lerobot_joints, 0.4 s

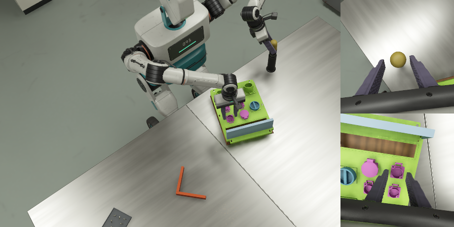R joints 125 5 -128 83 -48 68 80, 479 -26 71, 0 0 -100, -39 -92 0, 43. L joints 145 58 -118 128 -78 103 -60, 367 328 182, 21 37 -91, 86 -52 0, 62. Torso joints 200. Base. Camera 1211 -631 1663, -49 21 -85, 58 80 -14
{"right_j1.pos": 124.8, "right_j2.pos": 5.1, "right_j3.pos": -127.6, "right_j4.pos": 82.5, "right_j5.pos": -47.6, "right_j6.pos": 67.6, "right_j7.pos": 79.7, "right_grip.pos": 34, "left_j1.pos": 145.0, "left_j2.pos": 57.6, "left_j3.pos": -118.4, "left_j4.pos": 128.2, "left_j5.pos": -77.8, "left_j6.pos": 102.7, "left_j7.pos": -60.2, "left_grip.pos": 48, "t1.pos": 200.2, "forward.pos": 0.0, "left.pos": 0.0, "turn_left.pos": 0.0}

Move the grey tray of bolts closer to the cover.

{"right_j1.pos": 127.2, "right_j2.pos": 12.5, "right_j3.pos": -127.6, "right_j4.pos": 86.9, "right_j5.pos": -51.7, "right_j6.pos": 70.9, "right_j7.pos": 67.6, "right_grip.pos": 65, "left_j1.pos": 145.0, "left_j2.pos": 57.6, "left_j3.pos": -118.4, "left_j4.pos": 128.2, "left_j5.pos": -77.8, "left_j6.pos": 102.7, "left_j7.pos": -60.2, "left_grip.pos": 48, "t1.pos": 200.3, "forward.pos": -0.1, "left.pos": 0.1, "turn_left.pos": 0.0}
